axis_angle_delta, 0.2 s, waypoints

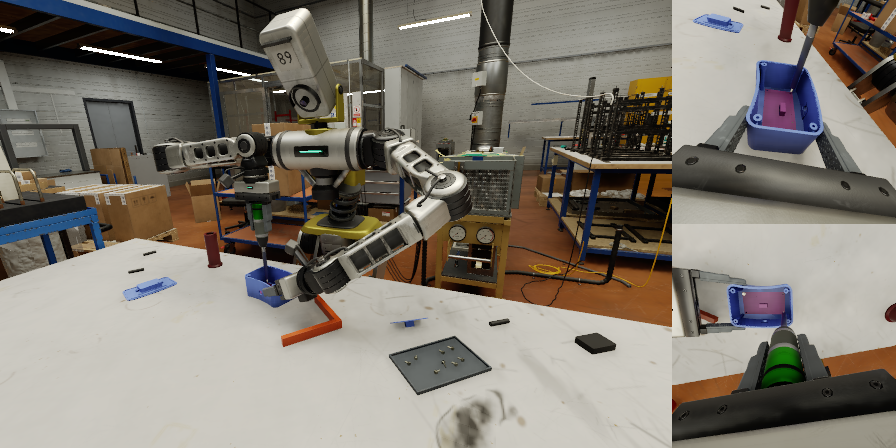R 314 -47 179, 1 0 -100, 1 -100 0, 35. L 357 38 42, -32 -85 -42, -94 35 0, 81. Base. Camera 934 491 406, -86 -44 -28, -44 90 -5

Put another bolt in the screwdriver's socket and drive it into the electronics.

right position: 0.2 0.1 -0.1; gripper: 2.5
left position: 0.0 0.0 -0.3; rotation: 0.66 0.26 0.70 0.2; gripper: 7.1
